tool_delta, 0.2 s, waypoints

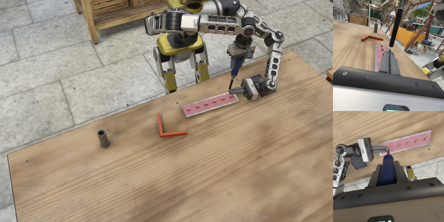R 327 851 903, 0 100 0, -94 0 -35, 32. L 342 1035 904, -98 -1 -18, -18 0 98, 2. Base. Camera 1876, 0 80 60, 100 0 0

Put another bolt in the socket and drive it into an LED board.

R500500499500500500468 L503500507500500500503
